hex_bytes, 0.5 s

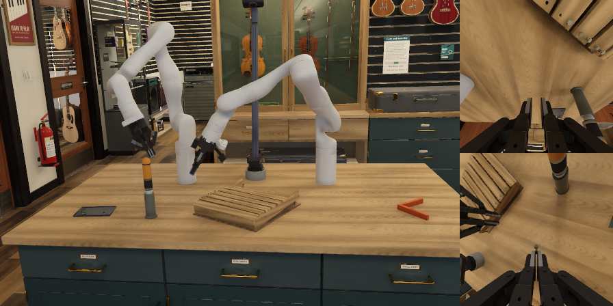R -347 417 1741, 39 92 -9, -91 37 -15, 2. L -165 485 1701, -48 87 7, -11 2 -99, 14. Camera 633, -1 24 97, 100 4 0

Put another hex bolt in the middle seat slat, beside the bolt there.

8496988EC8BF83D360FFF7E27F48097F17E683AD5C
